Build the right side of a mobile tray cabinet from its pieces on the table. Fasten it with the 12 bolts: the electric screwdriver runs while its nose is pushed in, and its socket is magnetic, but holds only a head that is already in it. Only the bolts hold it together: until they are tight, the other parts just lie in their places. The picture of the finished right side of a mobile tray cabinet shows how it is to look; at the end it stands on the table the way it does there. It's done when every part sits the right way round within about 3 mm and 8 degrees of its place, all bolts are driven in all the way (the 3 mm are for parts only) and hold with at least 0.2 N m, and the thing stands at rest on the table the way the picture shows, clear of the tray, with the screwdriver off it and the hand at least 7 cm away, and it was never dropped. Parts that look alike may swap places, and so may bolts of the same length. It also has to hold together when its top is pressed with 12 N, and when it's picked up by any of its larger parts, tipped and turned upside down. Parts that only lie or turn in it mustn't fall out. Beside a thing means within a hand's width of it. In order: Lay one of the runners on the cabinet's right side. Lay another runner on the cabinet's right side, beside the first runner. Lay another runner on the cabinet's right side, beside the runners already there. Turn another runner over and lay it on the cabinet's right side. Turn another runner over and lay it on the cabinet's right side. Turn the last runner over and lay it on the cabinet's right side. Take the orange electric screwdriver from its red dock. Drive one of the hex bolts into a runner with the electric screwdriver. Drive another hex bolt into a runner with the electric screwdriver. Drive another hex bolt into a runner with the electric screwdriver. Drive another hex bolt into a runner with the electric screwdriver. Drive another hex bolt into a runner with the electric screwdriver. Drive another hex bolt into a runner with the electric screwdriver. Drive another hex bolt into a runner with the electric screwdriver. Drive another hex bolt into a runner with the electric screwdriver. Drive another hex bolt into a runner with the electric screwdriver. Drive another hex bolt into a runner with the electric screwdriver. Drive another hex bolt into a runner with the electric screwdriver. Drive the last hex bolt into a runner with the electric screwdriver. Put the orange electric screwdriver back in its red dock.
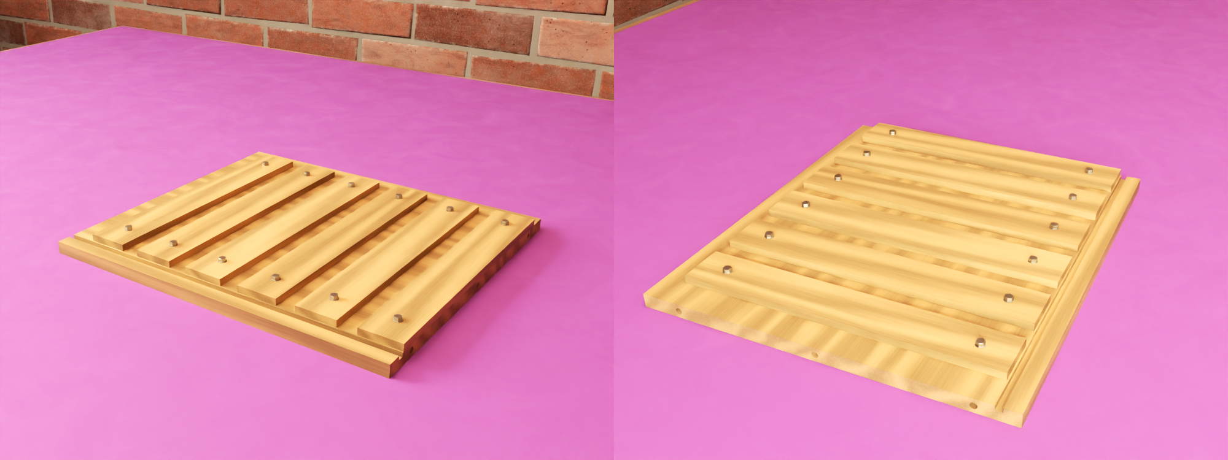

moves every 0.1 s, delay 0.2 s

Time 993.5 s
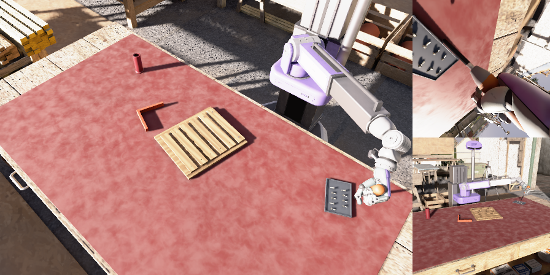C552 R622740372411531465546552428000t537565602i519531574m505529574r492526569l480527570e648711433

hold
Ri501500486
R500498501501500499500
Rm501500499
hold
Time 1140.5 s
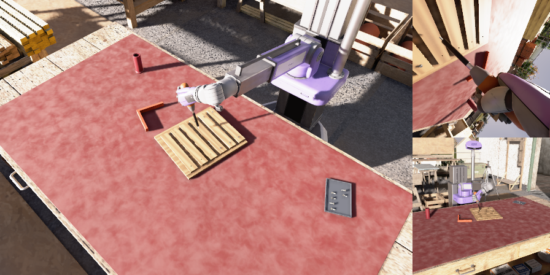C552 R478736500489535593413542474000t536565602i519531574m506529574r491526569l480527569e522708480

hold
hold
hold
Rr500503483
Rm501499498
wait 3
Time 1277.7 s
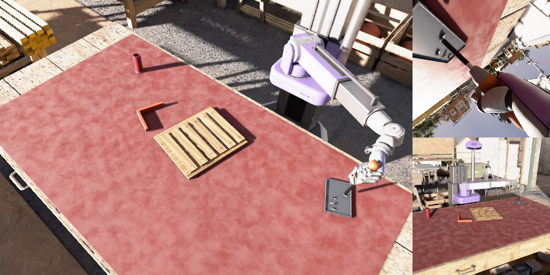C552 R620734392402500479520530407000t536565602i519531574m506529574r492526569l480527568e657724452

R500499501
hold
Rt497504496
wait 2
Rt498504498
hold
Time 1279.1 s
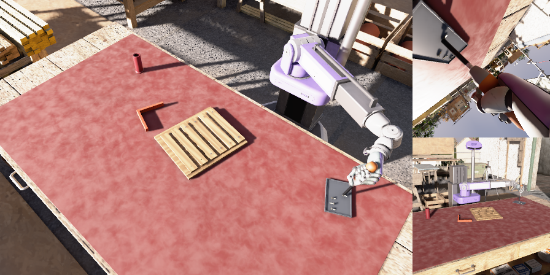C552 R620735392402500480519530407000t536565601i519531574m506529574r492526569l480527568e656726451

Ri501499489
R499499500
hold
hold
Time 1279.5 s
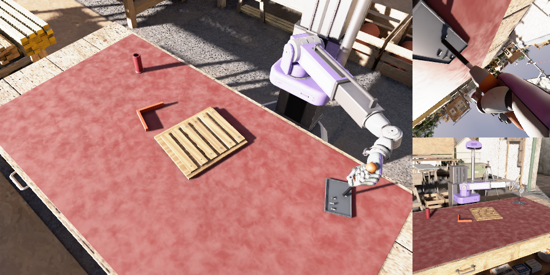C552 R619736391402500480519530407000t536565601i519531574m506529574r492526569l480527568e656726451

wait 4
Rt498504498i500499490
hold
hold
hold
R500499501
hold
Rm500501498
R500499501500499500500t499504498
R501499500500498500500i501499490
R502499502499497500500m500500498
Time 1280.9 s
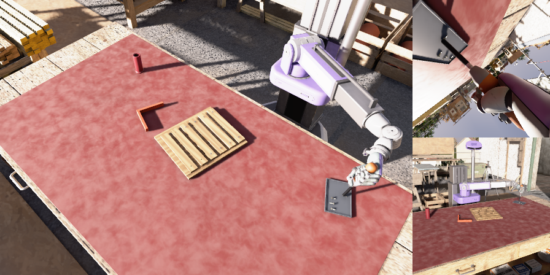C552 R619736391402500479520530407000t536565602i519531574m505529574r492526569l480527568e656726451

R503499505499496500500
R504499508500495499500
R504499508500495499500
R504499508500495500500
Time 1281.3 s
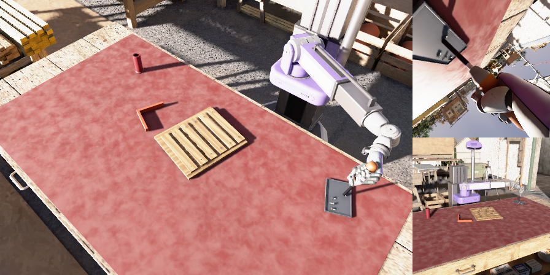C552 R620736392403499475524530408000t536565602i519531573m505529574r492526569l480527568e655726453

R504498507500495500500
R504499508500495500500t498504498m500499498
R504499508500496500500
R504499508500496499500
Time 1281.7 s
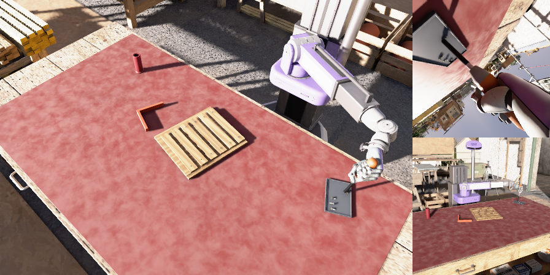C552 R622736395405500468530530409000t537565602i519531573m505529574r492526569l480527568e654726458

R504498507500495499500
R504499507500495500500
R504499508500495500500
R504499508500495499500
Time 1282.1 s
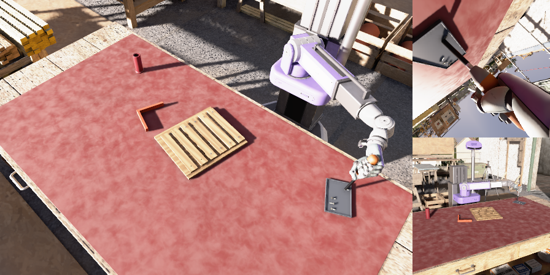C552 R624736397407500462536530411000t536565602i519531573m505529574r492526569l480527568e654726463

R504499508500496499500
R504499507500496500500
R504499507501495500500m500500497
R503499506501495500500
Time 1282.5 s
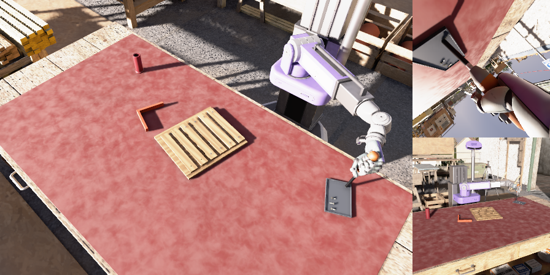C552 R626736400410500457541530414000t536565602i519531573m505529574r492526569l480527568e653726468

R502499505500494499500
R502499503500494499500
R502499503500494499500
R503499502500494500500
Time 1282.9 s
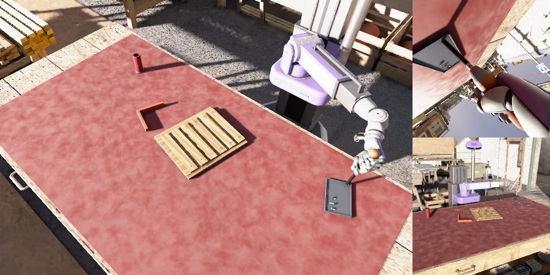C552 R628736401413500450547530417000t536565602i519531573m505529574r492526569l480527568e651726472

R503499502500495500500
R503499501501496499500r499503484
R503499501501498499500t497504498
R502499500
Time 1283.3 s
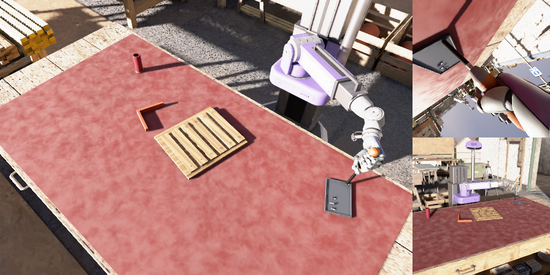C552 R629736401417499444553530421000t536565602i519531573m505529574r492526569l480527568e649727475

R502499501
Ri502500490m500500498
R501499501
Rr500503484
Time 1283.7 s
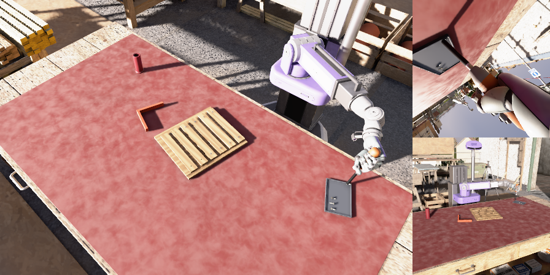C552 R630736401418499443554530421000t536565602i519531574m505529574r491526569l480527568e649727475

Ri501500490
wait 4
R500499501r500503484
R498498500
R497497500t498504497
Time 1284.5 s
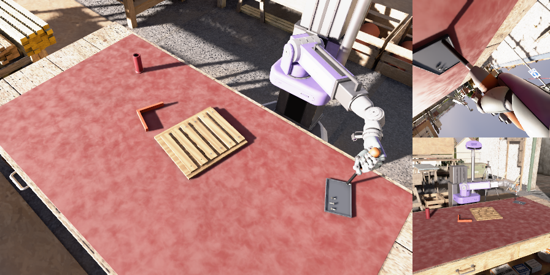C552 R630736401418499443554531421000t536565602i519531574m505529574r491526569l480527568e649727475

R498496500l503500485
R497495501500501498500
R491495501501503494500m501500498
R485496501501505489500
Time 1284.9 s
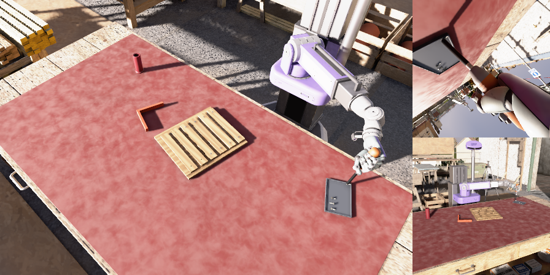C552 R629735401418499443554530421000t536566601i519531573m505529574r492526569l480527568e649726475

R482498501502507485500
R481500502502509483500r500503484
R482503502503510482500t499503499
R484505502503510482500
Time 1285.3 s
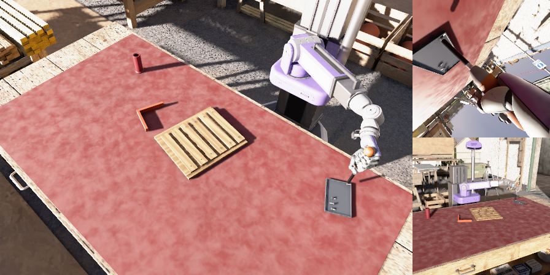C552 R623735401414516451551523417000t536566601i519531573m506529574r492526569l480527568e645721472

R485505503503510481500m500500497
R487506504502510481500
R487509505503510481500
R488512505503510482500m499500498
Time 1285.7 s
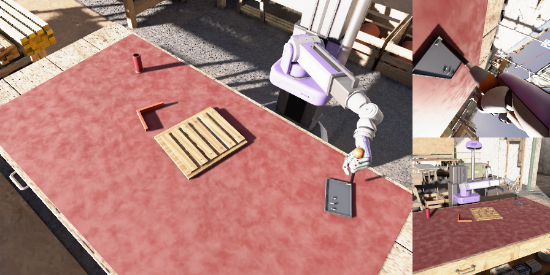C552 R617738402414535462545515412000t537565602i519531573m506529574r492526569l480527568e642718470

R489514505503510482500
R490515506503510482500
R490516507503510481500
R491515507503509482500
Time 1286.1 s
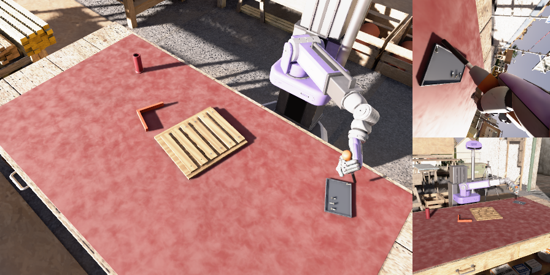C552 R613746404423559477534508406000t537565602i519531573m505529574r492526569l480527568e635716466

R491514507503508484500
R493511507502507487500t498504498
R494508506501505491500
R496504504501503494500
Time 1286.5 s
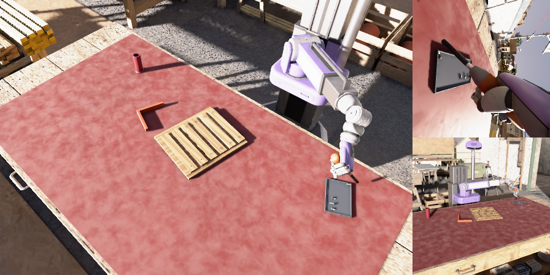C552 R610752407434574486526506404000t537565602i519531573m505529574r492526569l480527568e631716465

Rm501499498
Ri500500490
hold
hold
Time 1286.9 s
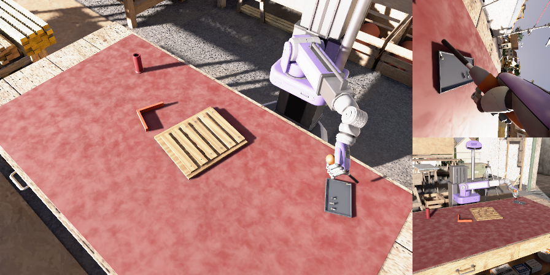C552 R609754408438578490523505403000t537565602i519531573m506529574r492526569l480527568e628716465

hold
Ri501500490
Rl502500485
Rt497504498m500500497
hold
hold
hold
Rm499500498
Rl503500485
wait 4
Rm501500497
hold
hold
Rt498504497
Rr500502483
hold
hold
R498499501499499499500
R495501501497498498500
R491504500494497495500t499503499m500500498
R486507499491495492500
R483510498490493490500
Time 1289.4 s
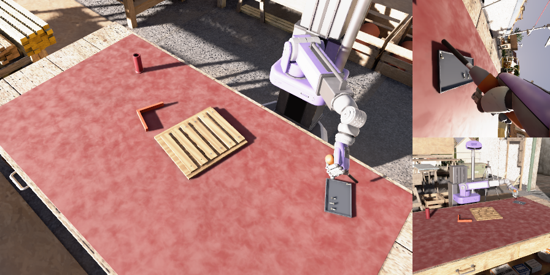C552 R608755408439578487524502403000t536566601i519531573m506529574r492526568l480527568e625718466

R482512498489492490500
R482513498488492489500
R483513498487492489500i502500490
R484512497488492490500
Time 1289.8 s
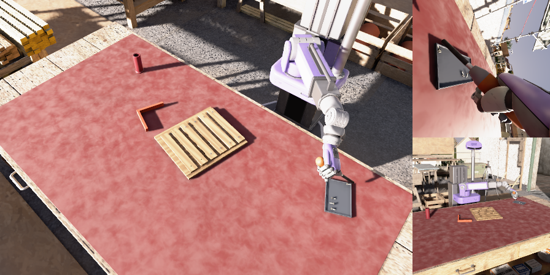C552 R602760406451582471532486406000t536565602i519531573m506529574r492526568l480527568e613725472

R486511497489493491500r499503484
R490507497492495493500i501500490
R493503498494497495500
R497502500
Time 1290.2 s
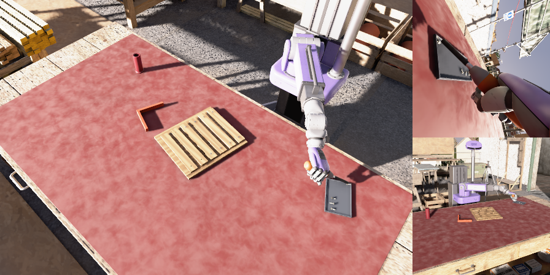C552 R597765404465582455538468413000t537565602i519531573m506529574r491526568l480527568e602733475

R499504501m499500498
R501504502r500503484
R501503502
R501502502
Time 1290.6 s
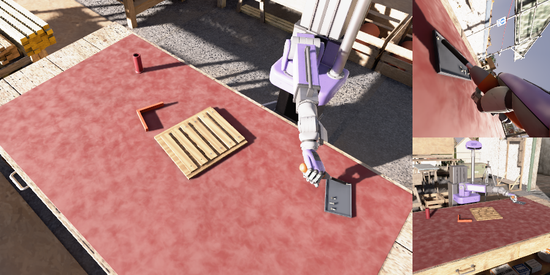C552 R595767403468581451539464415000t537565602i519531573m505529574r491526568l480527568e601735476

R501502502
R501501502m501500498
R501500502i500500490
R501499502l503501485
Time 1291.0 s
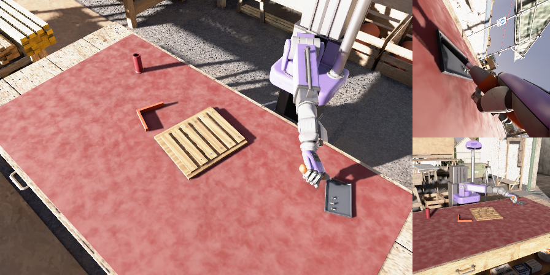C552 R596769403469581451539464415000t537565602i519531573m505529574r492526568l480527568e601737476

R501498503
R501498503
Rt498504498i501500491
hold
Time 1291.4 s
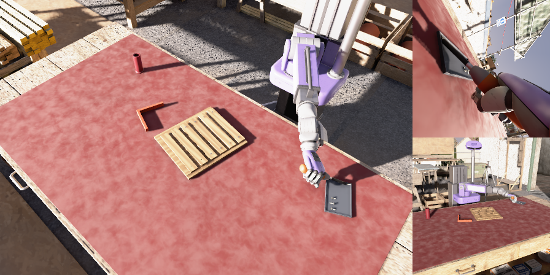C552 R596769404469582451539464415000t537565602i519531573m506529574r492526568l480527568e601737477

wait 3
Rt497504498
Rl502500486
hold
R500499501
hold
R501499501m499500497
R502499500
R503499500
hold
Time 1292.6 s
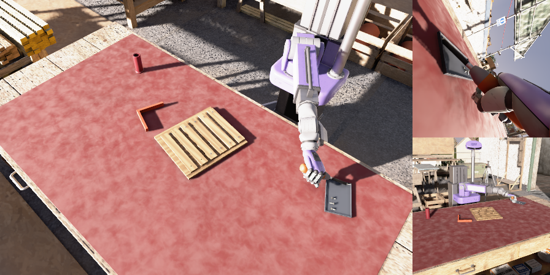C552 R597769404469582451538464415000t536565602i519532573m505529574r492526568l480527568e602737477

R501499501
R501499501502500501500t498503498m501500498
R501500503507502500500i501499491
R500501505511505500500
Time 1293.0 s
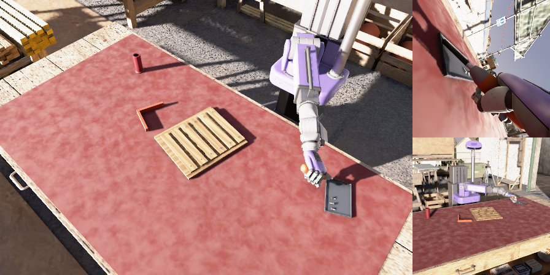C552 R598769404469582451538464415000t536565602i519532573m505529574r492526568l480527568e602737476

R499500505
R500499503504502501500m500499498
Rl503500485
hold
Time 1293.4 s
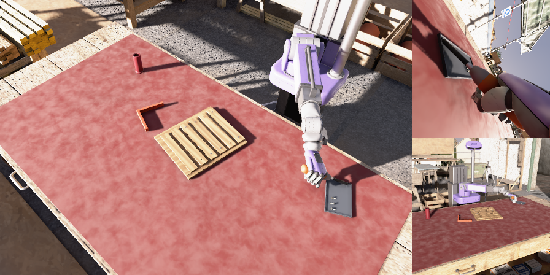C552 R597770405468587461534472410000t536565602i519531573m506529574r492526568l480527568e604734474

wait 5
R501498501
R502497500497498502500m500500497
R503496498492495502500r500503485
R503496498489494502500t499503498
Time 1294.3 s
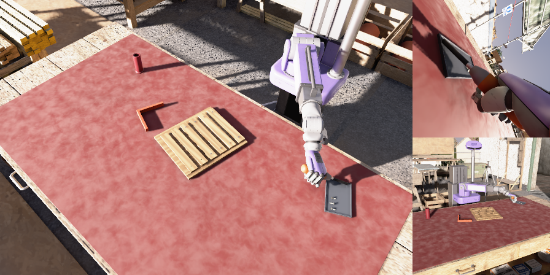C552 R598770405468586461534472410000t536565602i519531574m506529574r492526568l480527568e604734474

R502497499
hold
hold
hold
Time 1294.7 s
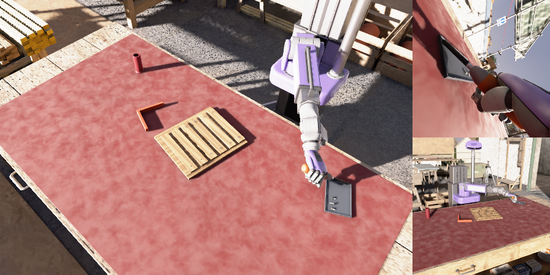C552 R598769404470582452538464415000t536565601i519531574m506529574r492526569l480527568e603736476

Rt498503499
hold
hold
hold
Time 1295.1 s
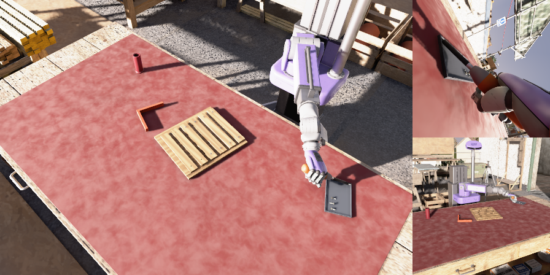C552 R598769404470582451539464415000t536565602i519531574m506529574r492526569l480527568e603736476

R498499502m500501498
R494499502r501503485
R494500504505502501500
R496501506511505500500m500500498
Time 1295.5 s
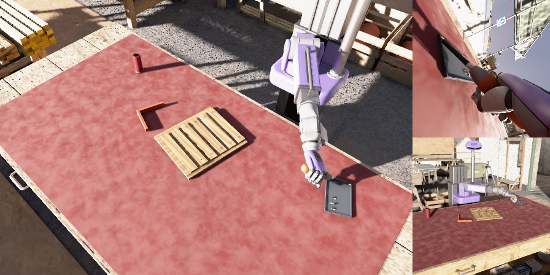C552 R598769404470582451539464415000t536565602i519531574m506529574r492526569l480527568e602736476

R498501507516507500500
R498500507517508500500
R501500506513506501500r500503485
R505499504506503501500
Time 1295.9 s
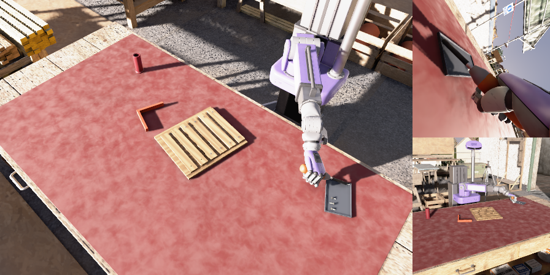C552 R596770406468588466532477408000t536565602i519531574m506529574r492526569l480527568e603733474

R505499501
R503499500501500501500r499503484
R501499502505502501500m500499498
R501499505510505500500t498504498
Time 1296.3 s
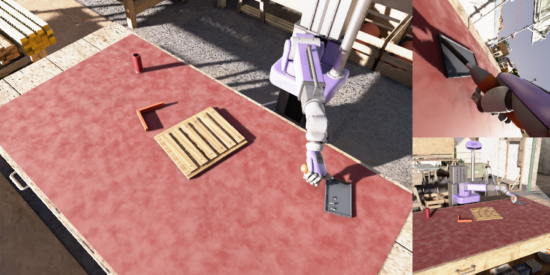C552 R597770407467591475527484405000t536565602i519531573m506529574r492526569l480527568e605730471

R498499505510504501500
R494499503506502501500
R494499503507503501500i501500491
R497499506512506500500
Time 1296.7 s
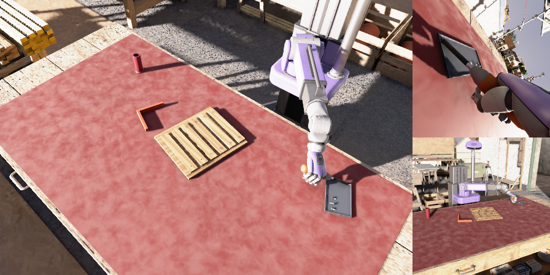C552 R597771409466593487523495403000t536565602i519531573m505529574r492526569l480527568e606727467

R502499506511506500500
R505498504506503501500
R505498501
R503499500501500501500
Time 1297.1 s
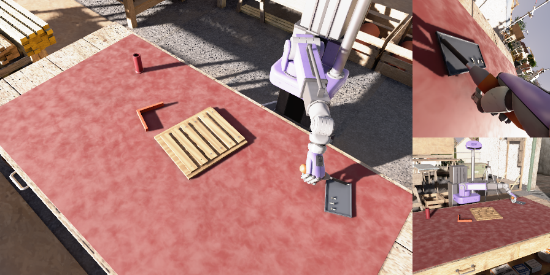C552 R597771411467594500517506402000t536565602i519531573m505529574r492526569l480527568e607724463

R502499502505502501500
R502499505510505500500m500500497l503500486
R499498505510505501500
R495498503506503501500
